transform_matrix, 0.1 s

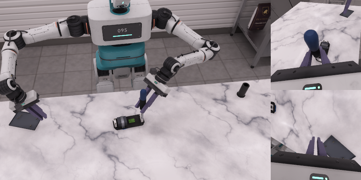R 413 -457 822, 1 32 -95, 17 -93 -32, 11. L 497 37 902, 35 -61 -71, -87 -49 0, 30. Base. Camera 1164 -101 1821, -65 11 -76, 16 99 0
right matrix: 0.985 0.171 0.005 0.413 0.160 -0.933 0.321 -0.457 0.060 -0.315 -0.947 0.822; gripper: 0.011
left matrix: 0.347 -0.870 0.350 0.497 -0.616 -0.492 -0.615 0.037 0.707 -0.002 -0.707 0.902; gripper: 0.030
base: 0.000 0.000 0.000

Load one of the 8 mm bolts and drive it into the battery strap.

right matrix: 0.998 -0.062 0.000 0.407 -0.061 -0.989 0.131 -0.500 -0.008 -0.131 -0.991 0.816
left matrix: 0.347 -0.871 0.349 0.497 -0.616 -0.492 -0.615 0.037 0.707 -0.002 -0.707 0.903; gripper: 0.000
